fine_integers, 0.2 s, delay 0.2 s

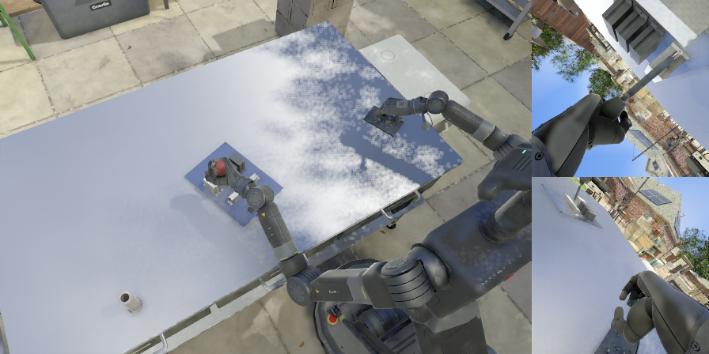R 575 -254 91, 23 14 -96, 67 70 26, 5, tips 17 32 107, 18 61 108, 6 44 74, -10 40 66, -21 39 60. L 653 482 174, 50 87 -2, -86 50 12, 0, tips 35 -62 104, 20 -35 71, 5 -34 71, -9 -29 68, -21 -28 66. Base. Camera 28 654 1244, 41 -28 -87, -50 -86 4
57458,-25439,9085,11126,27405,3255,499,1740,3245,10652,1808,6134,10803,600,4354,7411,-969,3999,6590,-2123,3898,5951,65276,48188,17412,-7483,14901,9018,0,3534,-6182,10365,1966,-3524,7118,545,-3400,7113,-909,-2950,6774,-2080,-2829,6588,0,0,0

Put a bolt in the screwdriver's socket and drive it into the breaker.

60468,-32803,5983,17076,26395,1811,411,1740,3345,10652,1759,6116,10801,602,4307,7399,-970,3985,6650,-2155,3882,5943,65257,48162,17398,-7496,14963,8996,0,3399,-6534,10223,2151,-4325,5618,459,-4476,5506,-1053,-3957,4978,-2182,-4036,4718,2,-9,-1
